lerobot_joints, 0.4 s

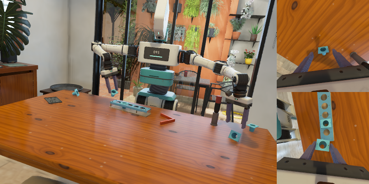R joints 96 72 -108 122 -80 74 -22, 337 -256 124, -12 24 -96, 92 -33 -20, 60. L joints 77 54 -75 38 -105 92 -52, 495 606 108, -12 9 -99, -59 -81 0, 84. Torso joints 361. Base. Camera 1725 430 500, -92 -32 -23, -35 93 10
{"right_j1.pos": 96.4, "right_j2.pos": 71.9, "right_j3.pos": -107.7, "right_j4.pos": 121.8, "right_j5.pos": -79.6, "right_j6.pos": 73.7, "right_j7.pos": -22.5, "right_grip.pos": 47, "left_j1.pos": 76.9, "left_j2.pos": 53.8, "left_j3.pos": -75.3, "left_j4.pos": 38.3, "left_j5.pos": -105.1, "left_j6.pos": 91.9, "left_j7.pos": -52.3, "left_grip.pos": 66, "t1.pos": 360.6, "forward.pos": 0.0, "left.pos": 0.0, "turn_left.pos": 0.0}

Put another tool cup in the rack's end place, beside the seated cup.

{"right_j1.pos": 89.7, "right_j2.pos": 79.3, "right_j3.pos": -105.2, "right_j4.pos": 124.2, "right_j5.pos": -74.2, "right_j6.pos": 53.7, "right_j7.pos": -45.5, "right_grip.pos": 43, "left_j1.pos": 76.9, "left_j2.pos": 53.8, "left_j3.pos": -75.3, "left_j4.pos": 38.3, "left_j5.pos": -105.2, "left_j6.pos": 91.9, "left_j7.pos": -52.3, "left_grip.pos": 66, "t1.pos": 360.6, "forward.pos": 0.0, "left.pos": 0.0, "turn_left.pos": 0.0}
